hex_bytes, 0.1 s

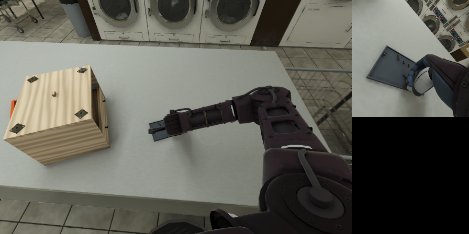R -20 589 399, 0 100 1, -5 -1 100, 0, tips 15 33 90, 16 44 92, 5 37 56, -9 35 49, -18 34 45. Base. Head -26 51. Camera 606, 0 78 62, 100 0 0

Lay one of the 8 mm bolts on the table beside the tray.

71C7F27F57FE801743FEF800800800800800800800800800800800800800800800800800800800800
